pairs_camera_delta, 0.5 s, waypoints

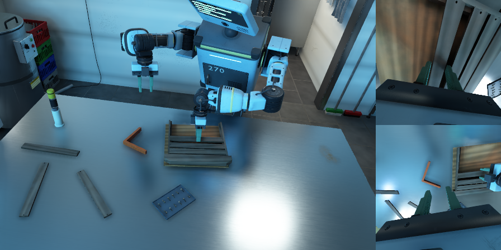R -189 -163 1250, -4 86 52, 99 -5 16, 36. L 51 58 1359, -6 89 46, 4 46 -89, 36. Base. Camera 937, 7 -78 -63

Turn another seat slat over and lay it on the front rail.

R: position x=+0 y=+0 z=+0 | L: position x=-5 y=+6 z=-10 rotation rx=-1.3 ry=+0.0 rz=+0.1
